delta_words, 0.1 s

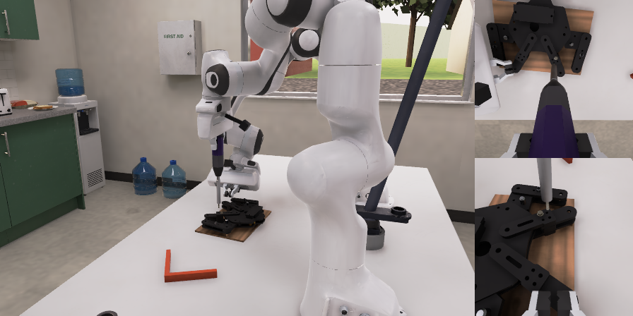R -35 478 1259, -28 56 -78, -94 0 34, 5. L -66 269 1148, -1 100 0, -34 0 -94, 34. Camera 545, 0 26 96, 100 1 0

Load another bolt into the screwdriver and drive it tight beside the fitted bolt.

R near 1 open 2 L left 1 down 6 away 1 close 10
